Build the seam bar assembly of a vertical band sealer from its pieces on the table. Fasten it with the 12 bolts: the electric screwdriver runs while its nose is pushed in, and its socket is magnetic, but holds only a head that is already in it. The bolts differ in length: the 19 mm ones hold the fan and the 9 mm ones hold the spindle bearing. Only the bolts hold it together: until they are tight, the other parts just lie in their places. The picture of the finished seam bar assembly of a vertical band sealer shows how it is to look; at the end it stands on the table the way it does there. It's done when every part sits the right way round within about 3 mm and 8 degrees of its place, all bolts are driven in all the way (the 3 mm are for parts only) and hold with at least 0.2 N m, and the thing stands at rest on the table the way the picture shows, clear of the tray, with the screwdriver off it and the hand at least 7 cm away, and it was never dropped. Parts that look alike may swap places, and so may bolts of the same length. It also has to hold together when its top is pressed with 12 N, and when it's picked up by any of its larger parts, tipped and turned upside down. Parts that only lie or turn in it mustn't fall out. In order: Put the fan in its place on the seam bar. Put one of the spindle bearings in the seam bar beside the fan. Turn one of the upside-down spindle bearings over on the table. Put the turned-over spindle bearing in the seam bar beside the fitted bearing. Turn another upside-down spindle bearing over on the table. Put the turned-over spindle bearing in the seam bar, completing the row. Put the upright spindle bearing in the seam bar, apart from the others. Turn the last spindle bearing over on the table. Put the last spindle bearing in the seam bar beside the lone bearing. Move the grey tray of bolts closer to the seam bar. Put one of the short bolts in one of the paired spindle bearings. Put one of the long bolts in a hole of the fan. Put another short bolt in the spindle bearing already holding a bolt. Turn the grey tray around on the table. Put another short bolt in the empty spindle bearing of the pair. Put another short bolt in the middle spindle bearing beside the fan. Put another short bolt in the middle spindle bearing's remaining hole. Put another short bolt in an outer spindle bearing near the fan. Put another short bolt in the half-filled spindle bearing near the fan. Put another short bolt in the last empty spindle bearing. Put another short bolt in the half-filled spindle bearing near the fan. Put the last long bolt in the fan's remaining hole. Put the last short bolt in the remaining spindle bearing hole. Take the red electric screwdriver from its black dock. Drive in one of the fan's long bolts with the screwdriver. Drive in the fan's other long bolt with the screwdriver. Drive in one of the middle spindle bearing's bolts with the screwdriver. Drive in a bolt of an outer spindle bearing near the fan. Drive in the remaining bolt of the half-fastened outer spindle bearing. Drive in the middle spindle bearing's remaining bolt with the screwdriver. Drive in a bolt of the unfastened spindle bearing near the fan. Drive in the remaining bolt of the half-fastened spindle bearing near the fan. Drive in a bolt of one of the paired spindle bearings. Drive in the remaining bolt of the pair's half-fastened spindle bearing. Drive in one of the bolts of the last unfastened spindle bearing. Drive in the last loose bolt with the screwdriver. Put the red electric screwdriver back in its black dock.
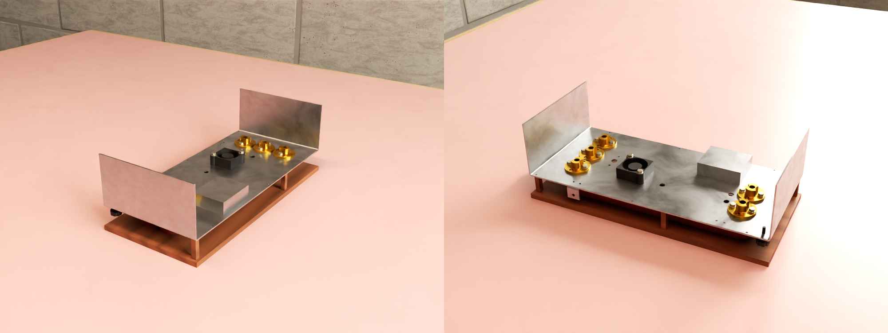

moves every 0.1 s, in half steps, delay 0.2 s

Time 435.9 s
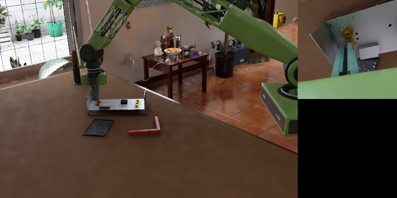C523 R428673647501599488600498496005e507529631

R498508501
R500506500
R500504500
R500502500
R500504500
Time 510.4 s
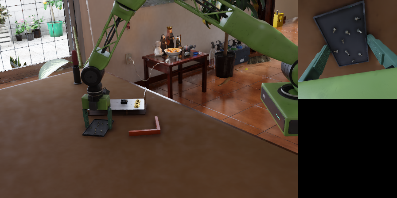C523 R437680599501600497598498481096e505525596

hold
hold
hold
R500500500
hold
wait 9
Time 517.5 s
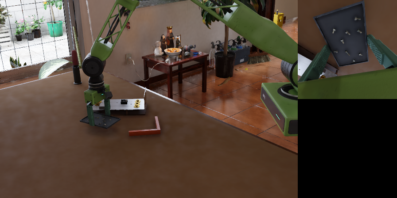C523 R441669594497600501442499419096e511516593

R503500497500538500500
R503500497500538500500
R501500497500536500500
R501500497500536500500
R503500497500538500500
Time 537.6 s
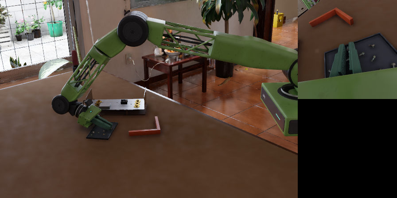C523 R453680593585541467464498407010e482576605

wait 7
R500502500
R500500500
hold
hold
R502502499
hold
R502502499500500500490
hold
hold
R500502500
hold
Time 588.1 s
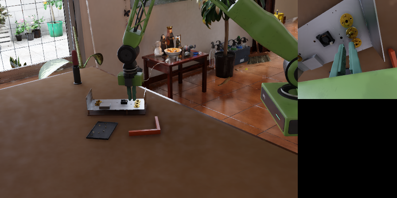C523 R471669638502600505598499481010e523505620

R467492454532482495524
R466494450533480497500
R468496450534480499500
R468496450534482499500
R466498450532482502500
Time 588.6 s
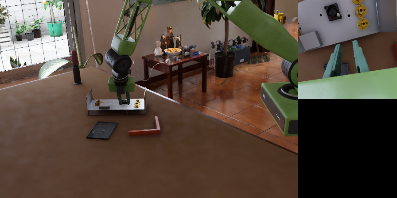C523 R463667624503594533600498497034e517508599

R464502451532480502500
R464502449533480504500
R465506446533482504500
R467504446534482505500
R467506446534480507500
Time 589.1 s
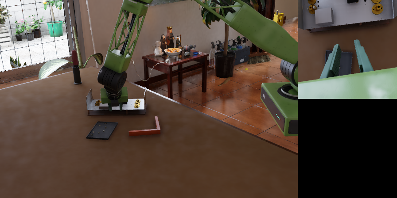C523 R454667610494580559599498513034e511516578

R467508446532480508500
R467510448532480508500
R465510448533480510500
R468516450529482511500
R474518454527484510500
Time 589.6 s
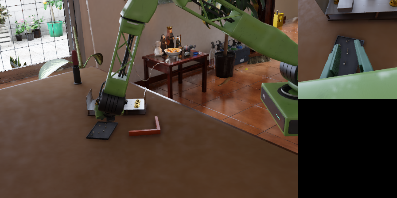C523 R446669597478561576596498529034e507526562

R477518463522486509500
R480518471518488509500
R488512483512492504500
R497508491507496502500
R499502498
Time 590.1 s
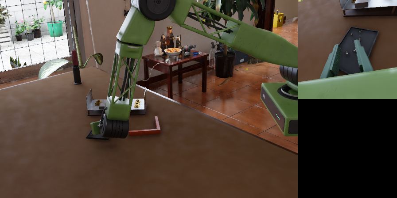C523 R439674587464542583591498541034e501542547

hold
hold
hold
hold
hold
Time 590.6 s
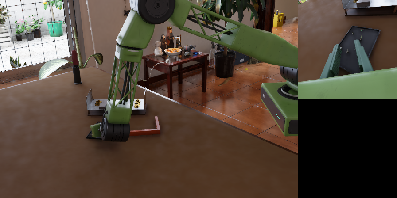C523 R439675586463541583591498541034e501543546

hold
hold
hold
hold
hold
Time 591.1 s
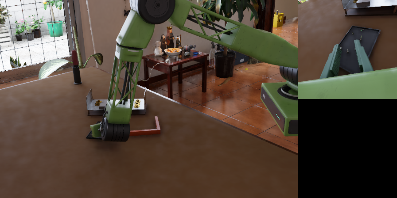C523 R439675586463541583591498541034e501543546

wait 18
R500500500500500500476
R500502500
R498504501
R496506499500502500500
R496508499
R496510501500502500500
R496508501500502500500
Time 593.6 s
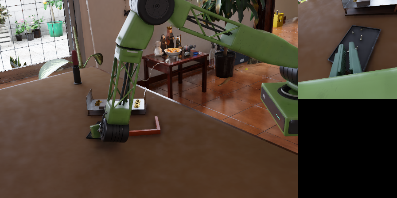C523 R439676586464541584591498541010e500544546

R496510501500502500500
R496512501
R498512501
R500510500
R500506500
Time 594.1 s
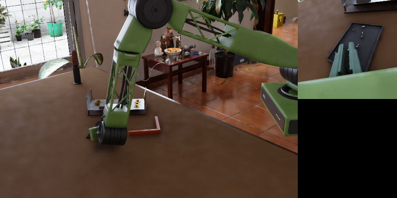C523 R438679587465541584592498539010e499547546

R499506503
R499504503
hold
R499504503500500500495
R499504503500500500495
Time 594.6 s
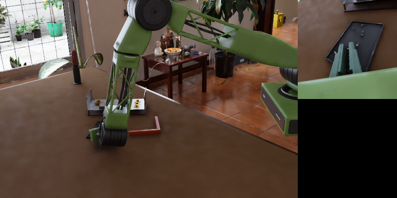C523 R438680587465541584592498539010e499548546

R501504502500500500494
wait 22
R500502500
hold
R498498501
R498492501
R501484502
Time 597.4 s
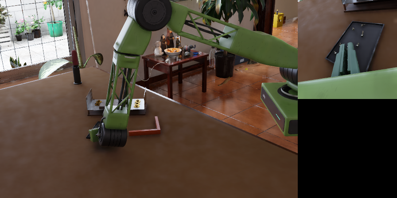C523 R438680587465541584592498539005e498548546

R505472502497500499500
R507462508495502498500
R514456516490502495500
R519460525485504493500
R527462537478504491500
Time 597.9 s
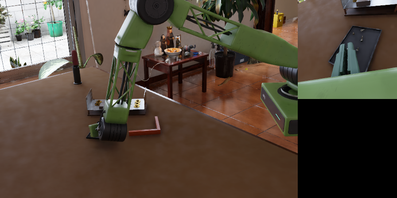C523 R439673588466543583592498539005e502539549

R533472548473506488500
R540480556468506488500
R543488557466506486500
R545492557466506486500
R543494557464506487500
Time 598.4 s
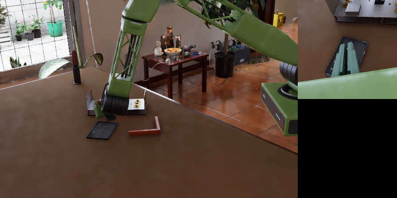C523 R447665600474564572593498536005e511520566

R543496557464506487500
R543496559464506487500
R543500559464506487500
R543500557464506487500
R539504552466506488500
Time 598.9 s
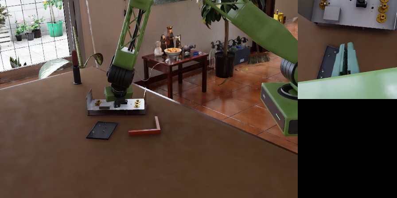C523 R458663616486586549595498531005e519506589

R535506547469506489500
R534508543471504491500
R532506538475504494500
R531506534477504493500
R529508535477504493500
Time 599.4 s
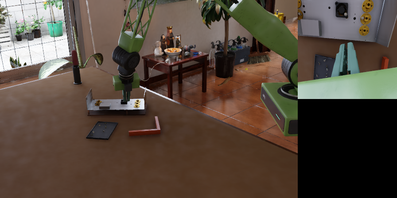C523 R468665629496597523596498527005e524502609

R529510536477504493500
R529512535477504495500
R527516535477504495500
R525518536477504493500
R520520529479502494500
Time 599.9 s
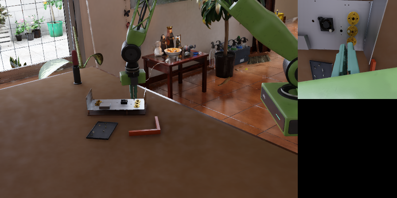C523 R476667639501600502597499524005e526502625

R513518521484502497500
R510514509
R505508502
R502504499
hold
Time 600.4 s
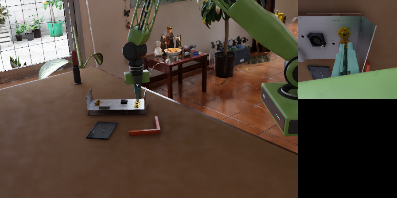C523 R480671645504599489598499522005e526506634

hold
hold
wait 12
R500504500
R500506500
R500508500
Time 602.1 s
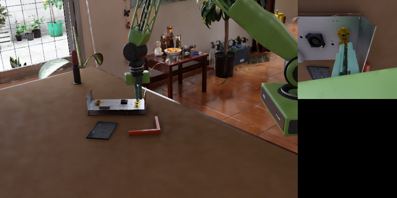C523 R480672645504599489598498522005e526506634

R500508500
R499508498
R499508498
R500506500
hold
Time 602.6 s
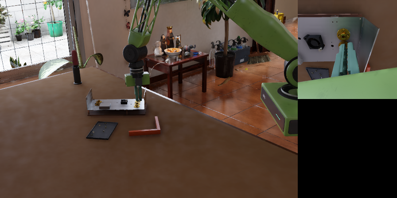C523 R480674645504599489598499522005e524508634

R500504500
R500506500
hold
R502502499
hold
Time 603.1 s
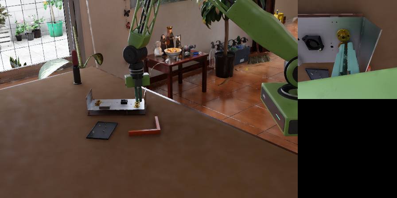C523 R480675645504599489598499522005e524508634

hold
hold
hold
hold
hold
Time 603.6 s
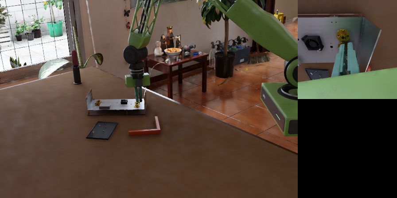C523 R480675645504599489598499522005e524508634

hold
hold
hold
hold
hold
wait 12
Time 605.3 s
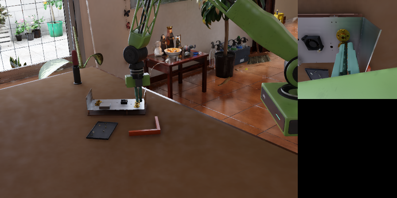C523 R480675645504599489598499522005e524508634

hold
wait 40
R500502500500500500514
R500502500500500500504
hold
R497502499
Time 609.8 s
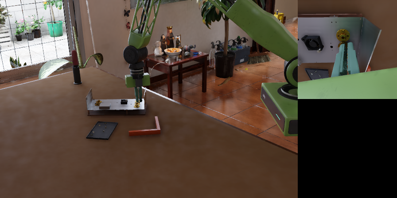C523 R480674645504599489598499522011e524508634

R500498500
R500494500
R501486502
R498476501500498500500
R496470495502498499500
